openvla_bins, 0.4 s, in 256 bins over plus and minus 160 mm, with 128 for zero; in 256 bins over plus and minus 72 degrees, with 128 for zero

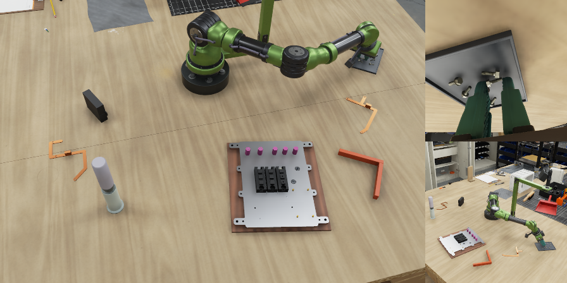R 560 -322 1520, 30 12 95, -85 -42 32, 18. Camera 1033, 0 -61 -79

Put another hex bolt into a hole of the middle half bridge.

128 125 125 128 129 129 31
